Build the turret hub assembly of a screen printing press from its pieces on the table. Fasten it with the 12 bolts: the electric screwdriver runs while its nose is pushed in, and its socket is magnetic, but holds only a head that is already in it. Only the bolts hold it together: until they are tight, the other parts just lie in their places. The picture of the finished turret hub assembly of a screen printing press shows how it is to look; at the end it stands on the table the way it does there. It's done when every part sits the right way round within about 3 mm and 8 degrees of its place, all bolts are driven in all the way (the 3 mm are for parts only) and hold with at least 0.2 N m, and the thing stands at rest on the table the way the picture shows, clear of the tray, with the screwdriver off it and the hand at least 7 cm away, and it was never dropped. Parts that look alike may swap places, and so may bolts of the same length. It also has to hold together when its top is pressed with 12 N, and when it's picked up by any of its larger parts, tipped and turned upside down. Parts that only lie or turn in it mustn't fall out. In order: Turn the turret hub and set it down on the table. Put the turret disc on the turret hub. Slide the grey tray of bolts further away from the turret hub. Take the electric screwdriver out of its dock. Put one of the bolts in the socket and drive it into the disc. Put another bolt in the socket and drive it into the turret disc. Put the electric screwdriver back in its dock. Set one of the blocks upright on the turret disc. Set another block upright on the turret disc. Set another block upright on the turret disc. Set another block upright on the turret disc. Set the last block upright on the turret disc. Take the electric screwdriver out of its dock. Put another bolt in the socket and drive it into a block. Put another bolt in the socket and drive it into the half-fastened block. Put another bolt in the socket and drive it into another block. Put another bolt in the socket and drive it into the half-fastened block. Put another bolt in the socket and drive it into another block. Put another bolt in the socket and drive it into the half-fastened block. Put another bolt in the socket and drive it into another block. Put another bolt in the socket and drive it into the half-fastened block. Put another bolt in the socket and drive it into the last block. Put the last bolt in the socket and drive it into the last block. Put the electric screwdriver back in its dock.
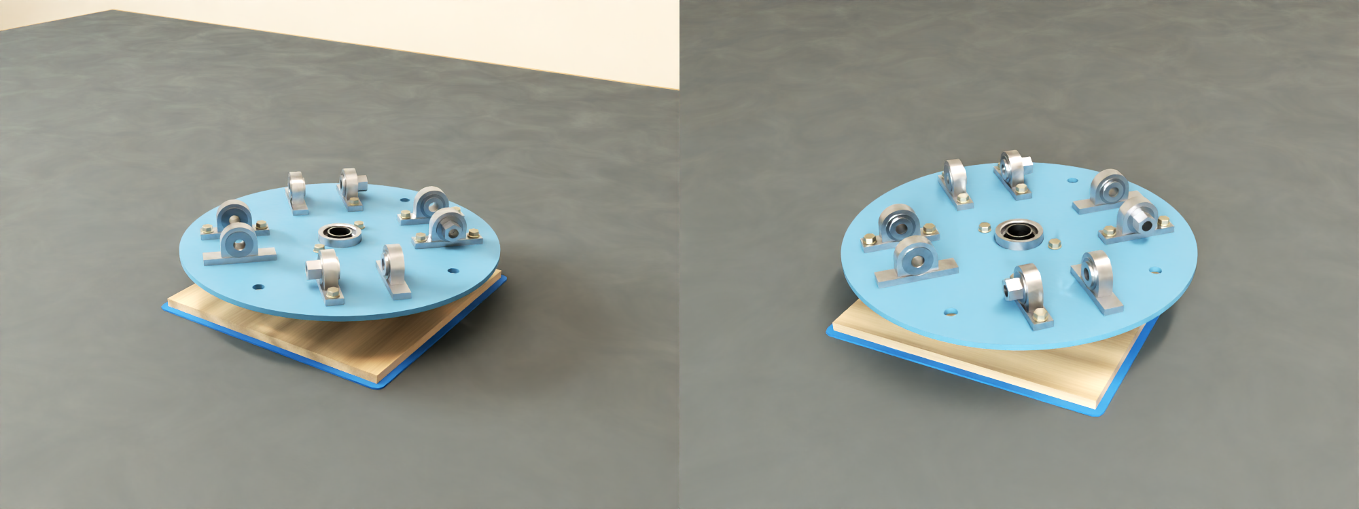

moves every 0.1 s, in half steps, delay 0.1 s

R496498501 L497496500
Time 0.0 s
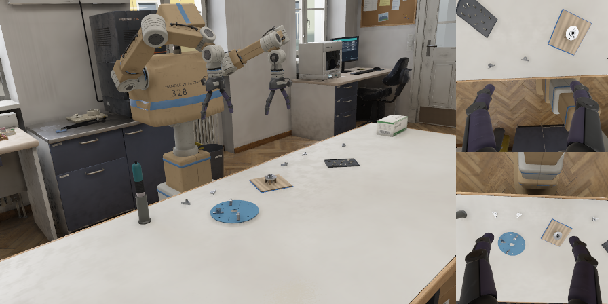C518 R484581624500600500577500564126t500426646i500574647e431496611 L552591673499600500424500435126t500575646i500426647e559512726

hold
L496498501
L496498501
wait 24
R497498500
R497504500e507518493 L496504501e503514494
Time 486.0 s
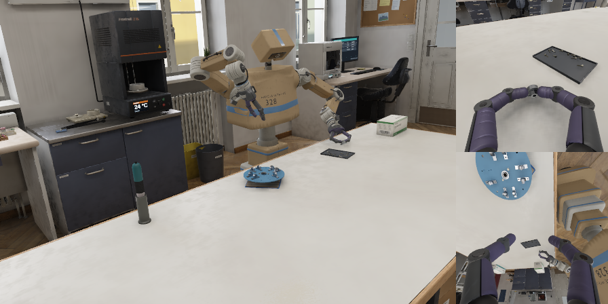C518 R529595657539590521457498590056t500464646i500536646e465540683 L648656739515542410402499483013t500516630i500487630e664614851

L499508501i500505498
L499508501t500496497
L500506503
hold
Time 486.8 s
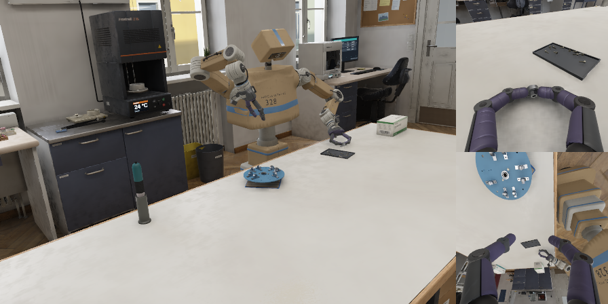C518 R529595657539590521457498590056t500464646i500536646e465540683 L648659739515542410402499482013t500516629i500487630e663615851

Lt500498499i500503499
Lt500499500i500501500
Lt500502500i500498500
L499498501t500504500i500496500
Lt500507500i500492500
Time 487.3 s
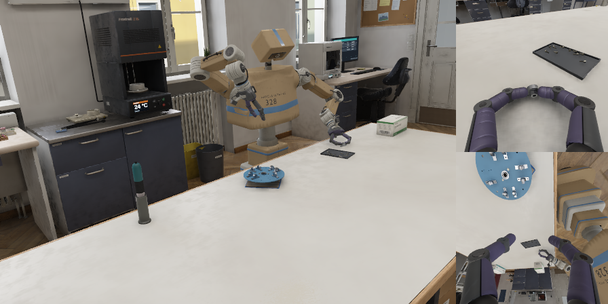C518 R529595657539590521457498590056t500464646i500536646e465540683 L648659739515542410402499482015t500517630i500486631e663615851

Lt500505500
Lt500502500
hold
hold
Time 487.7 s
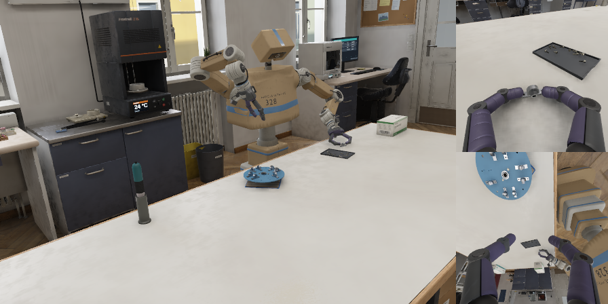C518 R529595657539590521457498590056t500464646i500536646e465540683 L648659739515542410402499482028t500523630i500478631e663615851

hold
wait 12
L498490507
L497470517
L496452523502504496500
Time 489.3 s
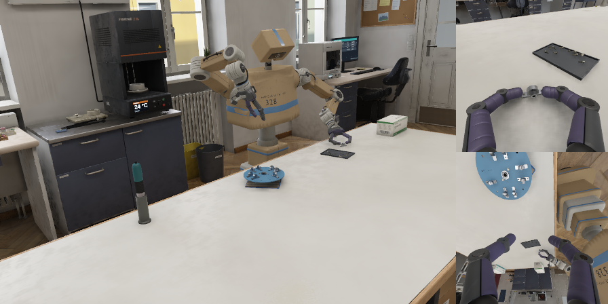C518 R529595657539590521457498590056t500464646i500536646e465540683 L648658740516542411402499482028t500523630i500478631e663615851

L497438514505516485500
L498442504510528469500
L501466499517540454500
L503488500520550446500
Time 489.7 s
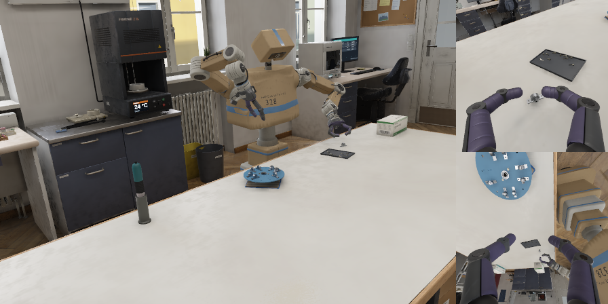C518 R529595657539590521457498590056t500464646i500536646e465540683 L647647742510545411401516497028t500523630i500478631e667605854

L504498502522554441500
L501500501522552441500
L503498500524554440500e521468464
L501496499524554440500
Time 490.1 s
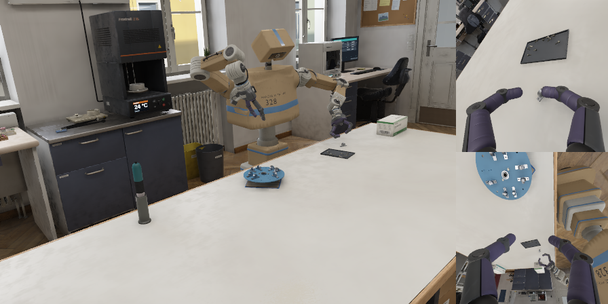C518 R529595657539590521457498590056t500464646i500536646e465540683 L647647742499557418424553538028t500523630i500478631e672597852

L500498500522552441500
L500498500522552441500
L500498500525552442500
L497498500525552442500
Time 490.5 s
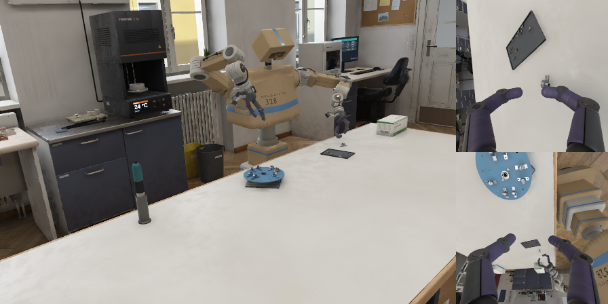C518 R529595657539590521457498590056t500464646i500536646e465539683 L647648742497571429473568569028t500523630i500478631e675593842

L497498500524552440500e513474414
L499498499522554441500
L499498499522556444500
L497498500520560451500
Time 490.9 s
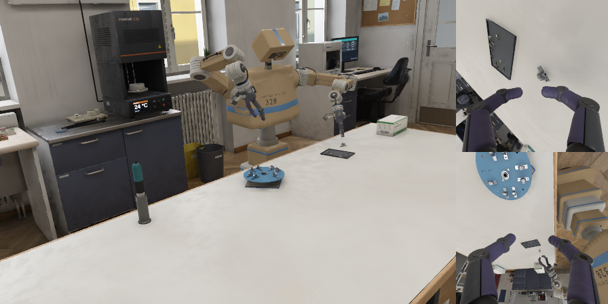C518 R529595657539590521457498590056t500464646i500536646e465539683 L647649742505581441531554578028t500523630i500478631e678588826

L497498500520566457500
L499500499520570460500e500472465
L500500500520570463500e498464466
L499498499518570464500e496462466
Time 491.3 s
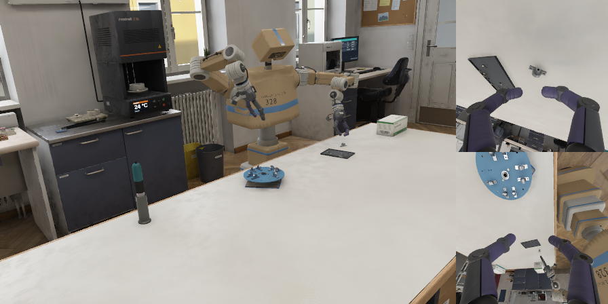C518 R529594657539590521457498590056t500464646i500536646e464539683 L648649742505587451579526555028t500523630i500478631e678583816

L499500499518572464500e494460464
L500500500515560469500
L500498503509532483500
hold
